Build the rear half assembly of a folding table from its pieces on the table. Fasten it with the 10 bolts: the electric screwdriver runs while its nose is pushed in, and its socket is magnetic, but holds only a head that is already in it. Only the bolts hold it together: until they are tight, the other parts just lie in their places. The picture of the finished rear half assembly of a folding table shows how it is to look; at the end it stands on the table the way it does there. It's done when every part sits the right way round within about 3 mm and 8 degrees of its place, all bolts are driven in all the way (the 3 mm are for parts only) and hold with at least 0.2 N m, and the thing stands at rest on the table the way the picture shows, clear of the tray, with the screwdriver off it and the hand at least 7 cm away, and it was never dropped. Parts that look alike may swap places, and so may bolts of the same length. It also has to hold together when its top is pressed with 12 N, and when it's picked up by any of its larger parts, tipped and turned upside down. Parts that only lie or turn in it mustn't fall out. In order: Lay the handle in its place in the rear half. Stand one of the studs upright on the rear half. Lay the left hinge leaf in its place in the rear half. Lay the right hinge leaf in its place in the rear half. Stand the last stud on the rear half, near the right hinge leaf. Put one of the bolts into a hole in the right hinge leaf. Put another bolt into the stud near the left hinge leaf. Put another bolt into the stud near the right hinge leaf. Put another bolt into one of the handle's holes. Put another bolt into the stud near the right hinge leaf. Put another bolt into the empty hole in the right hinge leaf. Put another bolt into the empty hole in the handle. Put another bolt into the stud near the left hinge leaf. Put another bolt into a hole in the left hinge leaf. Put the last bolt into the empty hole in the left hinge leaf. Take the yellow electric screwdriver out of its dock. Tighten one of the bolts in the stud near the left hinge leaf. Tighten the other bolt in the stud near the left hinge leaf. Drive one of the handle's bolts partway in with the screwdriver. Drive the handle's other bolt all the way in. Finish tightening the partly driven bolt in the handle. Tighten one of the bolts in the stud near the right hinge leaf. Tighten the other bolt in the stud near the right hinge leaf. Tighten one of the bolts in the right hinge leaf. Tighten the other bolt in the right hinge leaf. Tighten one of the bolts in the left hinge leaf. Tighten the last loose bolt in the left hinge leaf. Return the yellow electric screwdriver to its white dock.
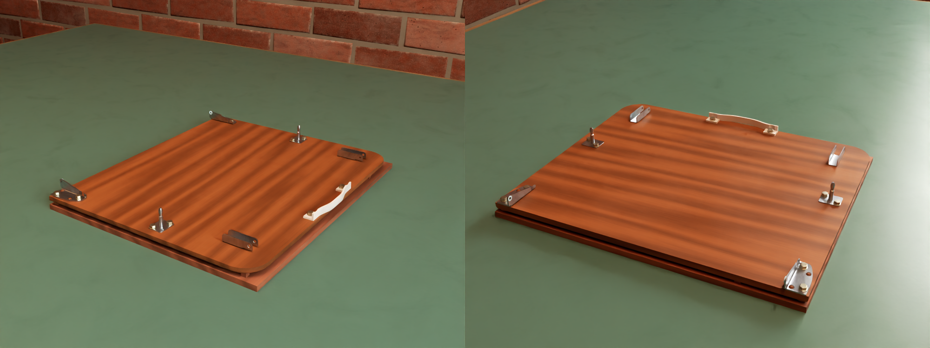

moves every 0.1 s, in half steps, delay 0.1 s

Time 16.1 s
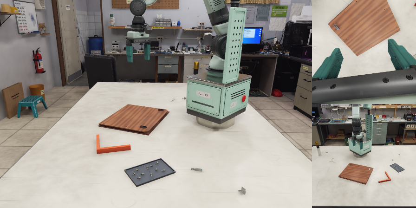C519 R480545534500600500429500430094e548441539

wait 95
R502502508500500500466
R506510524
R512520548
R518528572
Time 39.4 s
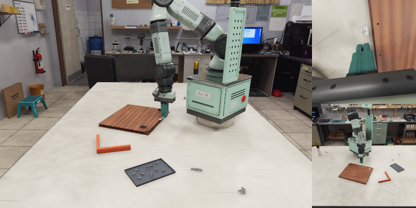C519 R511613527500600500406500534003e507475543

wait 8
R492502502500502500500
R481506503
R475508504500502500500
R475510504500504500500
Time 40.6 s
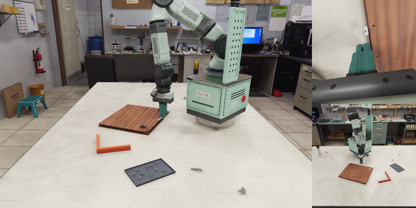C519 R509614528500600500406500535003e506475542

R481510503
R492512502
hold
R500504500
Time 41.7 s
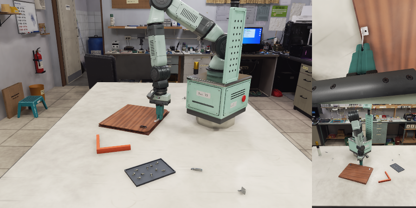C519 R506617529500600500407500537003e505477542

R499504498
hold
hold
R500502500
hold
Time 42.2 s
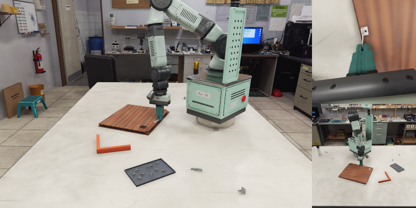C519 R505617528500600500407500537003e504478542

hold
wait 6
R499500503
R499502503
hold
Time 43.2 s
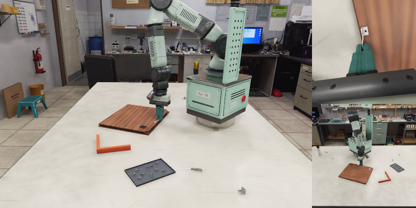C519 R505618528500600500407500537003e504478542

hold
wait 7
R500502500500500500515
R500502500500500500510
hold
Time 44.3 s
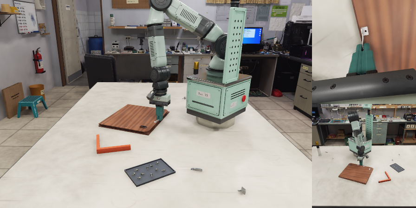C519 R505618529500600500407500537007e504478542

hold
hold
hold
R500494500500500500528
R501482502
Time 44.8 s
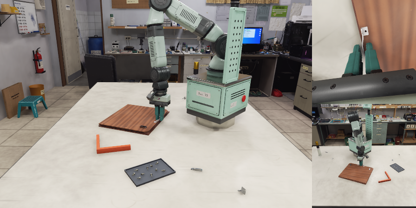C519 R505618529500600500407500537013e504478542

R502474504
R504472507
R504476512
R503482510
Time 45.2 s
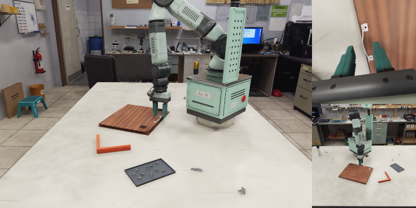C519 R506613530500600500407500537041e507473540

R503488505
hold
hold
hold
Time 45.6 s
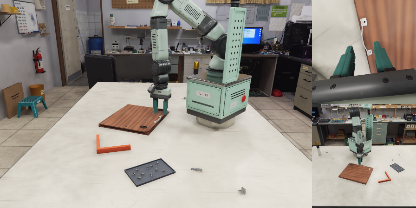C519 R506610531500600500407500537041e510470539

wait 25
R499500503500500500520
R494496519
R489492538
R483490561
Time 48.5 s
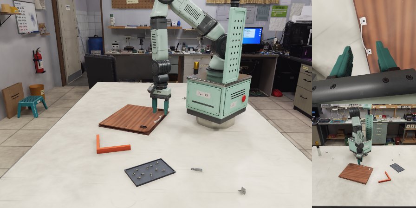C519 R506610532500600500407500537056e510470540

R479486579
R479484593
R482484598
R489484599
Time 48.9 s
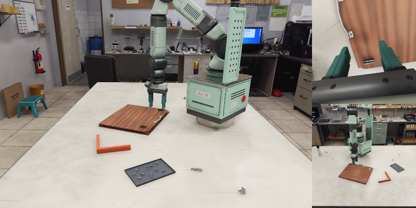C519 R502607549500600500407500537061e512467545

R493484597
R500484598
R506486596
R517486595500500500500
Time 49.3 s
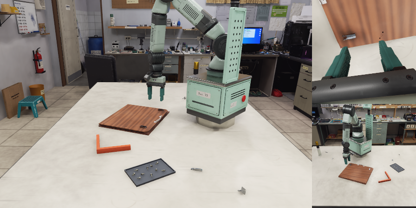C519 R500604570500600500407500537061e515466554

R527488592
R538488593
R546490586
R557492585
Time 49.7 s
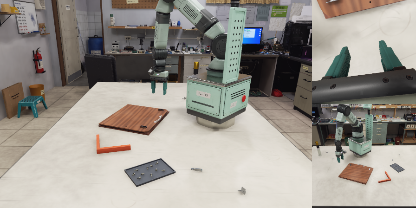C519 R506601590500600500407500537061e520465567

R560494579
R567494575
R575496569
R577498559
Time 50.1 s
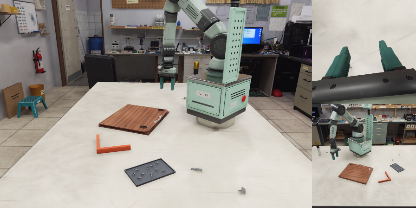C519 R518599606500600500407500537061e529464581

R578498553
R577500547
R573500538
R562500531
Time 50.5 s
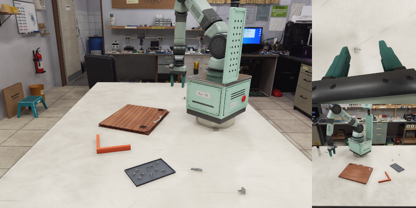C519 R537599620500600500407500537061e541463592

R549500524
R534502516
R523502508
R512500505
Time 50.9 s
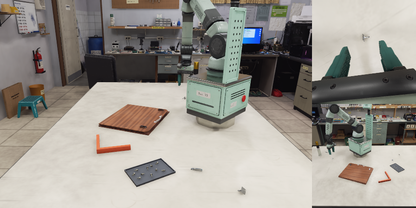C519 R547599625500600500407500537061e549463597

hold
hold
hold
hold
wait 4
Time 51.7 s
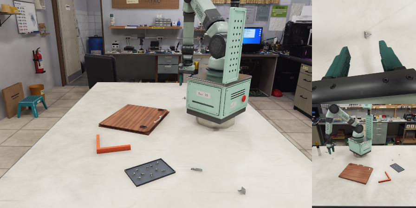C519 R549599626500600500407500537061e549463598

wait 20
R500502500498496501480
R499504498498488501500
R497508499496480500500
R496512500494472501500
R496514502494466501500
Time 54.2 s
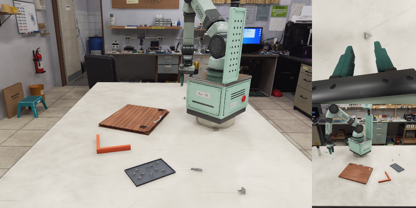C519 R549600625500600498404500529041e550464599

R496514502494462501500
R496516500494462501500
R496514502494462501500e493516513
R496514502493462499500
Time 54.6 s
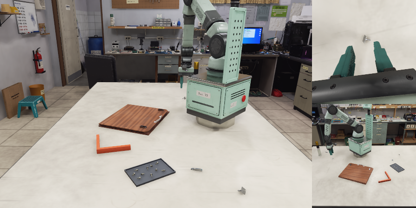C519 R548603626500600494400500502041e551467603

R496514502493462499500
R496516500493462499500
R498516501495464498500
R498514501494464497500
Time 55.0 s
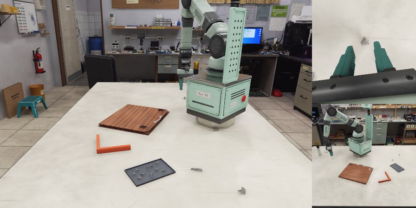C519 R547606626503599489403500474041e549471605

R496514502494464497500
R496514502494462497500
R496516502494462497500
R498516501494462497500
